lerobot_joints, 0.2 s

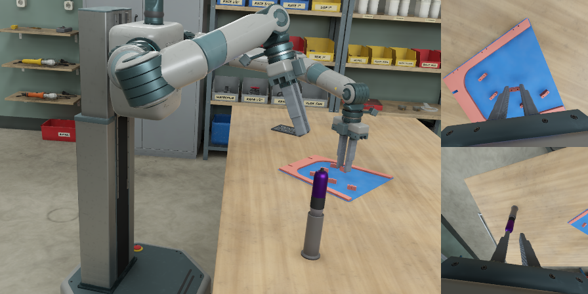R joints 101 67 -77 117 -98 99 -122, 586 -418 312, 40 -12 -91, 18 98 -5, 27. L joints 84 17 -92 68 -94 84 -87, 725 93 46, -1 0 -100, 66 -75 0, 28. Torso joints 634. Base. Camera 623 -1531 632, -19 93 -33, 97 22 6
{"right_j1.pos": 101.2, "right_j2.pos": 66.7, "right_j3.pos": -77.1, "right_j4.pos": 117.1, "right_j5.pos": -98.4, "right_j6.pos": 98.9, "right_j7.pos": -122.1, "right_grip.pos": 21, "left_j1.pos": 84.0, "left_j2.pos": 17.4, "left_j3.pos": -92.2, "left_j4.pos": 68.3, "left_j5.pos": -93.7, "left_j6.pos": 84.1, "left_j7.pos": -87.4, "left_grip.pos": 22, "t1.pos": 634.3, "forward.pos": 0.0, "left.pos": 0.0, "turn_left.pos": 0.0}

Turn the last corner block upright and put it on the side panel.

{"right_j1.pos": 101.2, "right_j2.pos": 66.7, "right_j3.pos": -77.2, "right_j4.pos": 117.7, "right_j5.pos": -99.2, "right_j6.pos": 99.1, "right_j7.pos": -121.8, "right_grip.pos": 21, "left_j1.pos": 83.3, "left_j2.pos": 17.3, "left_j3.pos": -92.6, "left_j4.pos": 68.1, "left_j5.pos": -94.3, "left_j6.pos": 83.3, "left_j7.pos": -87.8, "left_grip.pos": 0, "t1.pos": 634.4, "forward.pos": 0.0, "left.pos": 0.0, "turn_left.pos": 0.0}
